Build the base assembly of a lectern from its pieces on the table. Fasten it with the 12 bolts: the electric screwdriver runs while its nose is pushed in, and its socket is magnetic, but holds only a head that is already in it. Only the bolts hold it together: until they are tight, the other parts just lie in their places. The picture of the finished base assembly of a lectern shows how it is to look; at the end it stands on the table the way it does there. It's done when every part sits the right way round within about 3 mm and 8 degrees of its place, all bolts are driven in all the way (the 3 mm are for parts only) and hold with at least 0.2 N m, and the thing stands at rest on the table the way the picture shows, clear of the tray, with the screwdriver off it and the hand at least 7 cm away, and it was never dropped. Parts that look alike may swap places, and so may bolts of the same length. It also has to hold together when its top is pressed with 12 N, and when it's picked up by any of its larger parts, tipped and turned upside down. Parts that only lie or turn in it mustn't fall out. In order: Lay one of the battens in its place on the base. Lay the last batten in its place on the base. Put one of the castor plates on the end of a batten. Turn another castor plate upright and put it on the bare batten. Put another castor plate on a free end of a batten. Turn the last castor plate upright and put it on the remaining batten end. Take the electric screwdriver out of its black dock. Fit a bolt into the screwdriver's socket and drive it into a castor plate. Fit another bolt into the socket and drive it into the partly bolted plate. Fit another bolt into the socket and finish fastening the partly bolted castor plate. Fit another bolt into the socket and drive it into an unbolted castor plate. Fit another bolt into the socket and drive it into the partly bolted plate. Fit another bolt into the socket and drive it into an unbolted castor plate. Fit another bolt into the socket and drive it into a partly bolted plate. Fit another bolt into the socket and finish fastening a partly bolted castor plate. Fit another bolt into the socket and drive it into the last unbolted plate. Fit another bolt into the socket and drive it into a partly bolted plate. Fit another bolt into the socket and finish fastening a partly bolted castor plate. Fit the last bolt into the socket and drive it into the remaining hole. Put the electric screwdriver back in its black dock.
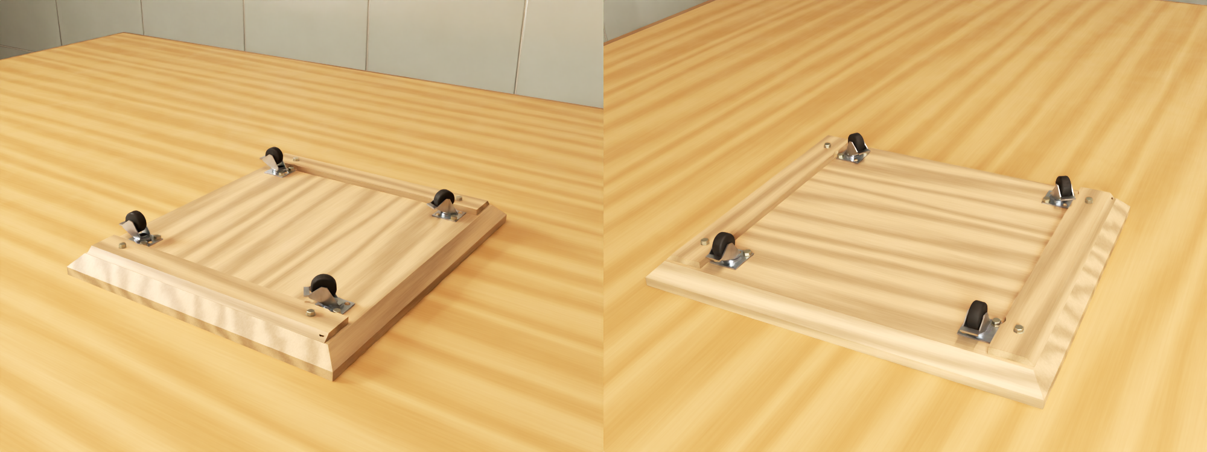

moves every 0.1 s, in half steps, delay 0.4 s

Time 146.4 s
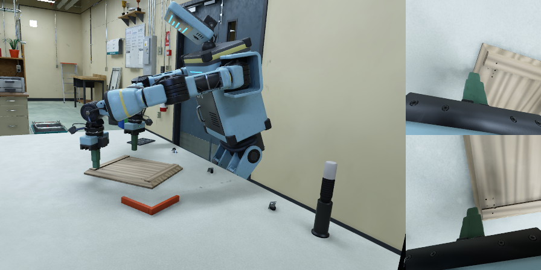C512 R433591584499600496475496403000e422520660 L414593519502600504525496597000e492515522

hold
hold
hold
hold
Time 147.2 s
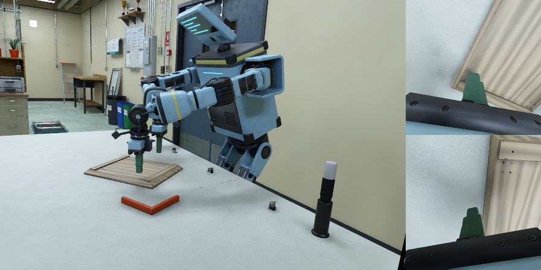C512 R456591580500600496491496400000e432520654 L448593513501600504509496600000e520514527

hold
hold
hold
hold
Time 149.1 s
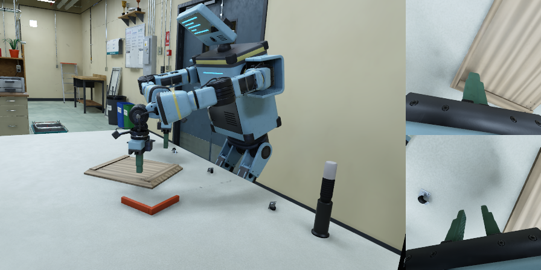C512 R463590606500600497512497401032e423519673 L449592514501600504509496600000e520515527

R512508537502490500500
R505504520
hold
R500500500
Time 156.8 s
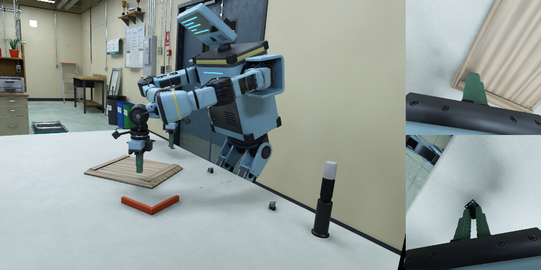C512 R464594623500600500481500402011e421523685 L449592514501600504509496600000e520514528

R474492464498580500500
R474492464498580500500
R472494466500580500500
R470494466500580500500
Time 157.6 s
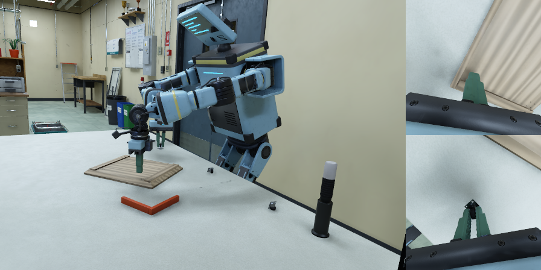C512 R452591607500600500401500484011e424528679 L449592514501600504509496600000e520514527

R472492464500580502500
R472494462500580502500
R472494462500580500500
R474492464498580500500
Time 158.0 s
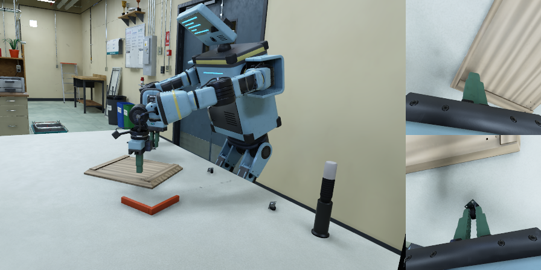C512 R446589600500600500410500544011e427531674 L449592514501600504509496600000e520514528

R472492464500580500500e510496471
R472494466500580500500
R472492464500580502500
R474494465500580502500
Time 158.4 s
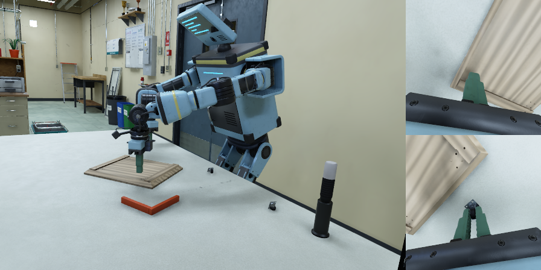C512 R440588591500600500452500588011e430532668 L449592514501600504509496600000e520514528

R474492465500580500500
R472492466500580500500
R474492465500578502500
R478494469498568502500
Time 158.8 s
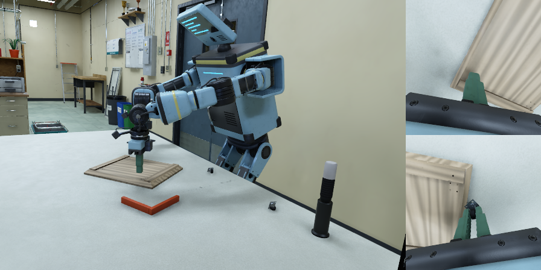C512 R434586584501600500511500599011e433531660 L449592514501600504509496600000e520514527

R481496477498556500500
R485496483500538500500
R491498488500522500500
R498500494500510500500
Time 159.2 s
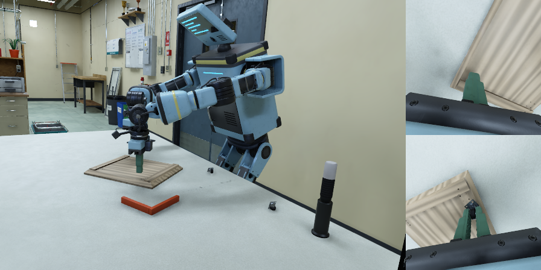C512 R429585576500600500563500578011e437530653 L449592514501600504509496600000e520514527

hold
hold
hold
hold
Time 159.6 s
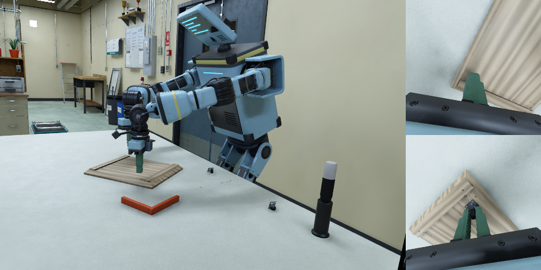C512 R426584574501600500577500563011e439529650 L449592514501600504509496600000e520514527

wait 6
R498504500
R498512502
R498524504
R496534504
R496538504500500502500
R498534502
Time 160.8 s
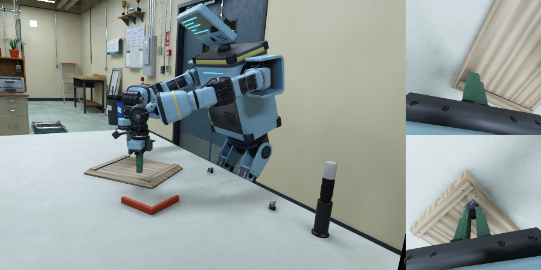C512 R426585574501600500577500563011e439529650 L449592514501600504509496600000e520514527

R498526502
R500516500
hold
R500502498
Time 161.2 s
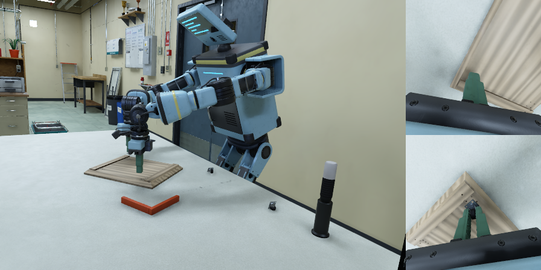C512 R426592575500600500577500563011e440532650 L449592514501600504509496600000e520515527

hold
hold
hold
hold
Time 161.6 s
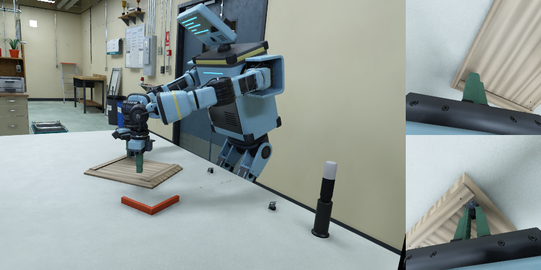C512 R426595575500600500577500563011e441533650 L449592514501600504509496600000e520514527

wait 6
R498500502
R496502502502500500500
R496504500
hold
R498502500
hold
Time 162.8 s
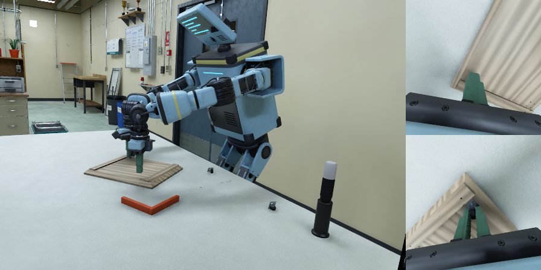C512 R425596575500600500577500563011e441533650 L449592514501600504509496600000e520515527

hold
hold
hold
hold
hold
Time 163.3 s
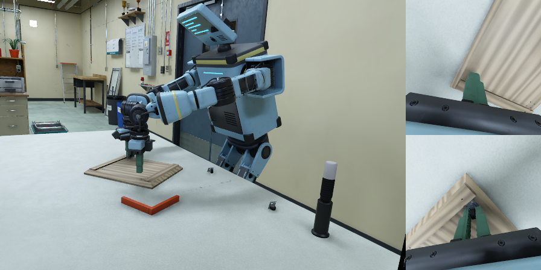C512 R425596575500600501577499563011e441533649 L449592514501600504509496600000e520514527

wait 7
R498502502502500500515
hold
hold
hold
hold
R500494498
R500490498
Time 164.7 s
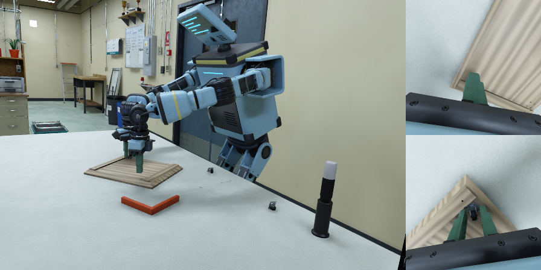C512 R424596575500600501578499563026e441533649 L448592514501600504509496600000e520515527

R500480500
R500472500
R500466498
R502466498
R502472500
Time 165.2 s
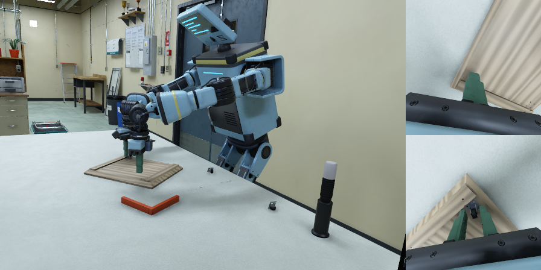C512 R425594575500600501577499563026e441532649 L449592514501600504509496600000e520515527

R502480500
R500490500
hold
hold
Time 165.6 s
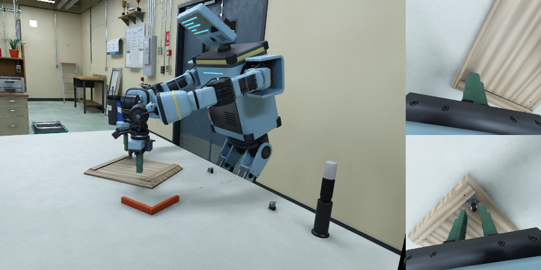C512 R425587574500600501577499563026e439529649 L449592514501600504509496600000e520514527

hold
hold
hold
hold
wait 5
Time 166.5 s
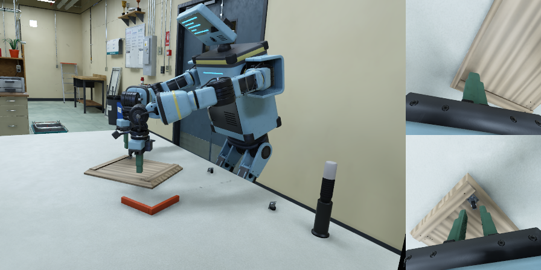C512 R425586574500600501577499563026e439529649 L449592514501600504509496600000e520515527

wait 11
R500500500500500500506
R502504500500500502500
R502508500502500504500
R502510498502500504500
R504510498502500506500
R504510498504500506500
R502508500
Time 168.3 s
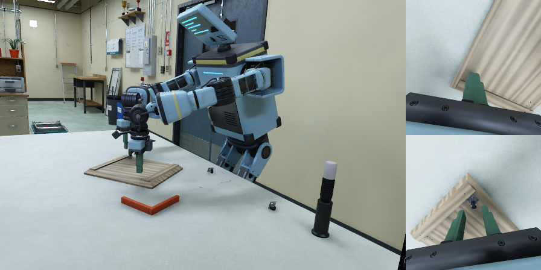C512 R425587574499600502578500563032e439529649 L449592514501600504509496600000e520515527

R500504500
hold
hold
hold
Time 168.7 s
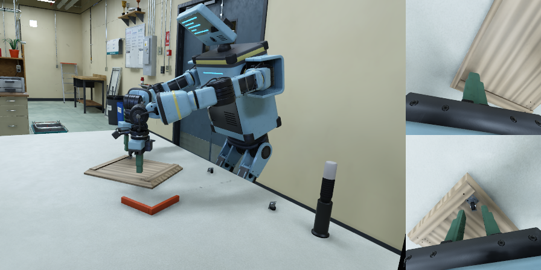C512 R426588574496600504578501563032e441529648 L449592514501600504509496600000e520514527

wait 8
R500500500500500500494
R500506500500500502500
R498512500
R498518502500500502500
R498522504
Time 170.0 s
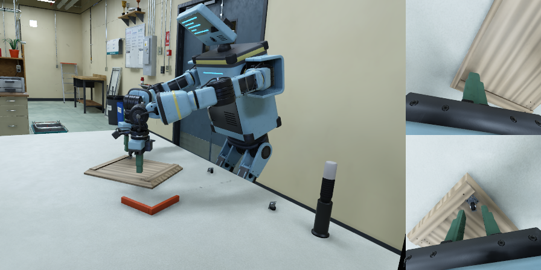C512 R426589574496600504578501563028e441529648 L449592514501600504509496600000e520515527

R498524502
R498522502
R500516500
R502510500
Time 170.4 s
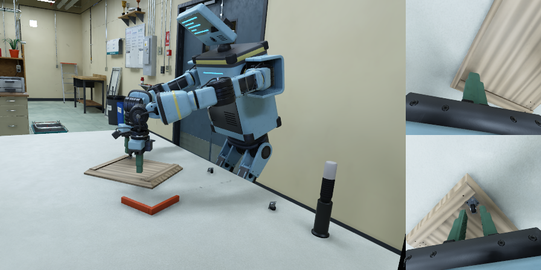C512 R425592575494600504578502563026e441531648 L449592514501600504509496600000e520515527

hold
hold
R498500500500500502474
hold
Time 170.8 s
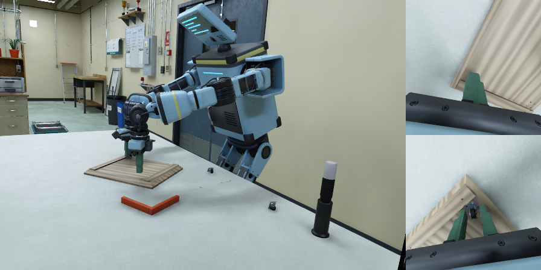C512 R425596575494600504578502563026e442532648 L449592514501600504509496600000e520514527

hold
hold
hold
hold
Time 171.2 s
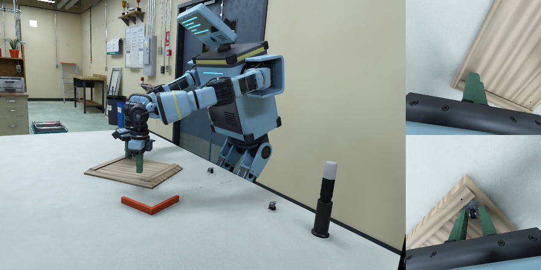C512 R425596575493600504578503563012e442532648 L449592514501600504509496600000e520514527

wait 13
R502500500500502500515
hold
hold
hold
R500498500
R498494500
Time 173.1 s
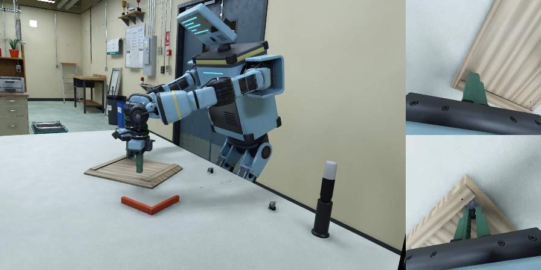C512 R425596575493600504578503563020e442532648 L449592514501600504509496600000e520515527

R498488500
R500478498
R502468498
R502466498
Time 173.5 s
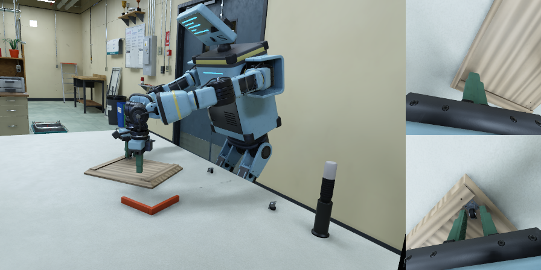C512 R425596575493600504578502562026e442532648 L449592514501600504509496600000e520515527

R500470498
R500476496
R500484498
hold
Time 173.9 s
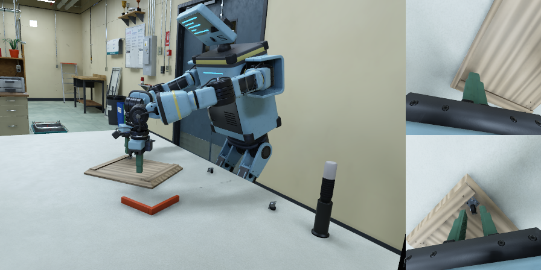C512 R425590574493600504578503563026e441530648 L449592514501600504509496600000e520514527

R500498500
hold
hold
hold
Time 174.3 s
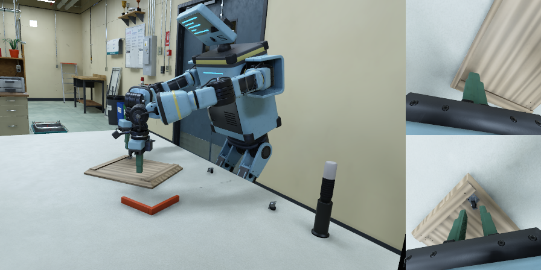C512 R425586574493600504578503562026e440528648 L449592514501600504509496600000e520515527

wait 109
L502496502
L504492502500502502532
L516490507500508506500
L533490514500514508500
L550494525503522514500
L564500536505530520500
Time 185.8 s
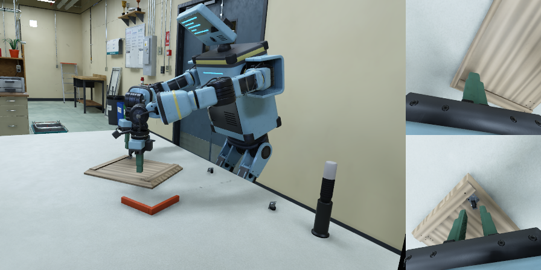C512 R425586574493600504578503562026e440528648 L449591514501600504510496599000e521514527

L577506543507534522500e609496453
L583506545509538521500
L585508547509538523500
L583510547511538523500
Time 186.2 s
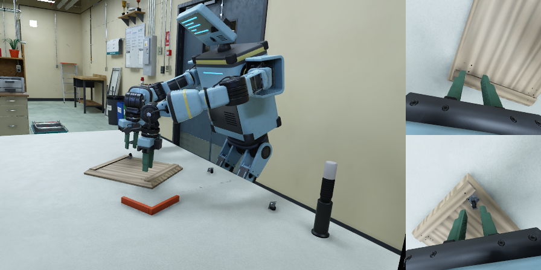C512 R425586574493600504578503562026e440528648 L459590519491599506526497597032e538512517

L583512545513538521500e596502492
L583510545515538519500
L585506545517538519500
L587504547519538519500
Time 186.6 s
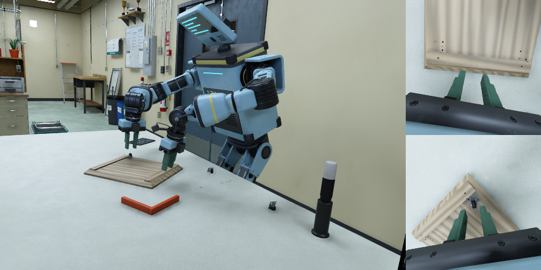C512 R425586574493600504578503562026e440528648 L477592530477596517552497585032e562513511

L587504547519538517500
L589506549519538515500
L583506545519536513500
L573504540519532511500
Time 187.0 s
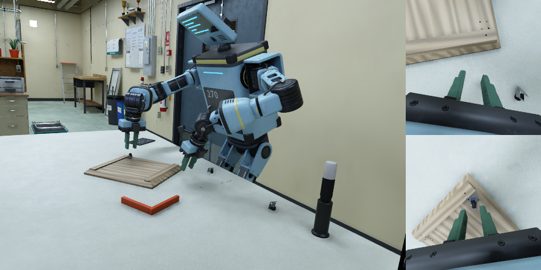C512 R425586574493600504578502562026e440528648 L496593540471589536575498567032e582512511

L556504531515524509500
L539504520508516506500
L521502509504508502500
L506500504
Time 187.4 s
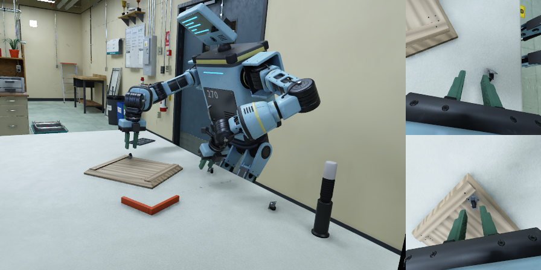C512 R425586574493600504578503562026e440528648 L514594550474579555589499545032e594512514

hold
hold
hold
hold
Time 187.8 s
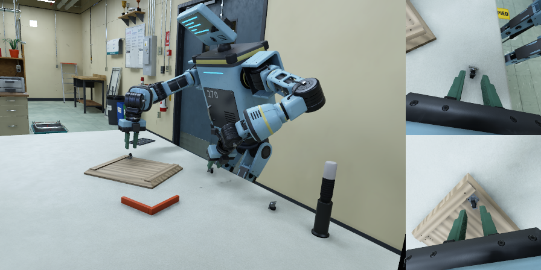C512 R425586574493600504578503562026e440528648 L519595553476576560593499538032e597511515

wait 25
L500500500500500500494
L500504502
L498510504500502500500
L496518506e484506495
L493522510
L493520512
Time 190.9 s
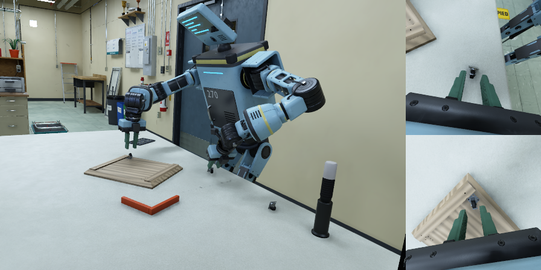C512 R425586574493600504578503562026e440528648 L519595553476576560593499538026e597511515

L495518512
L496514508
L498508504
L500504502
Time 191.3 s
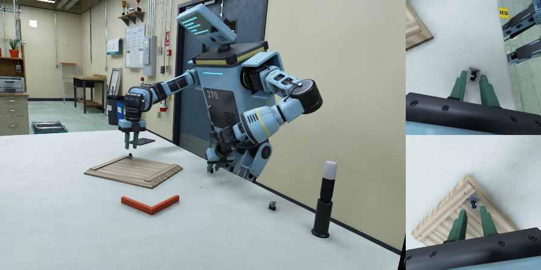C512 R425586574493600504578503562026e440528648 L518599555477576560593499537026e594513514

L500502502
hold
L500502502500502500474
hold
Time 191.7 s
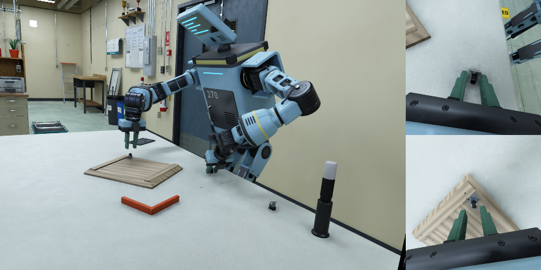C512 R425586574493600504578503562026e440528648 L517601556476576560593499537026e592515514

hold
hold
hold
hold
hold
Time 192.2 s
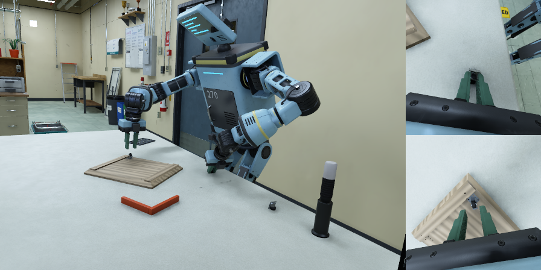C512 R425586574493600504578503562026e440528648 L517601556477576560593500537012e592515514

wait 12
L500496500
L500490500498498498500
L498484500492496494500
L498478502481496491500
L498478500469494486500
L498480498461490482500
L496482498455488479500
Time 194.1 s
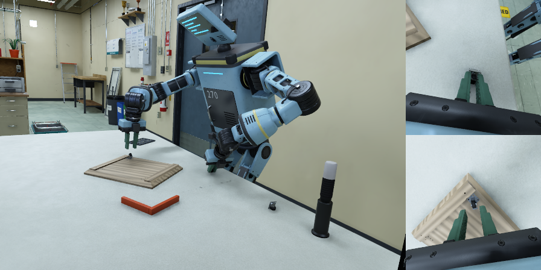C512 R425586574493600504578503562026e440528648 L517599556478578558593499538012e593513514

L498486496448486473500
L498490494444484469500e411514487
L498492494442484467500
L500494496444484467500
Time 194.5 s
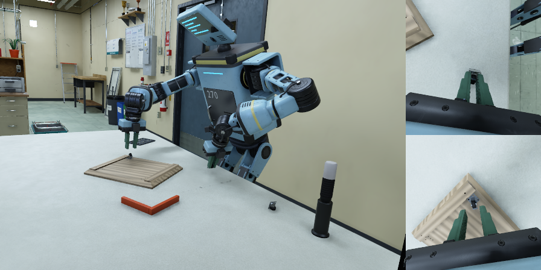C512 R425586574493600504578503562026e440528648 L517595556486593533590498544012e590511513

L504498498446484465500
L504498498446484461500
L504500500447486459500e356522541
L502504502449486459500e353502551
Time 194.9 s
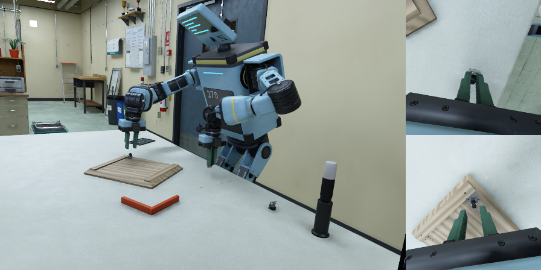C512 R425586574493600504578502562026e440528648 L517593555508599491584498555012e568516511

L502506502451484457500e355494563
L504508504453486459500e372496572
L502506506460488464500e396498574
L500506506470490472500e426502565
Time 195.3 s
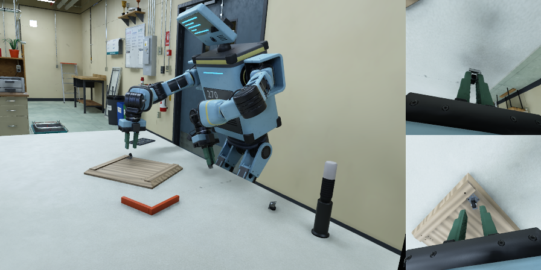C512 R425586574493600504578503562026e440528648 L517593554537582457577499564012e538520519

L500508504481492479500e455506547
L502506502487496489500
hold
L500500502500500498500
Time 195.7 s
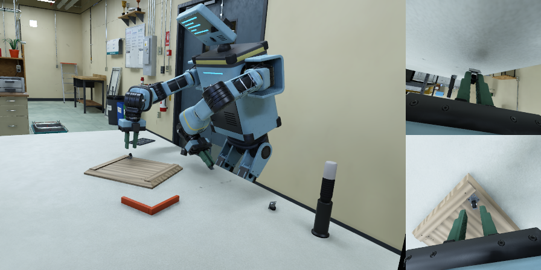C512 R425586574493600504578503562026e440528648 L517594555561553441570500571012e515520534

hold
hold
hold
hold
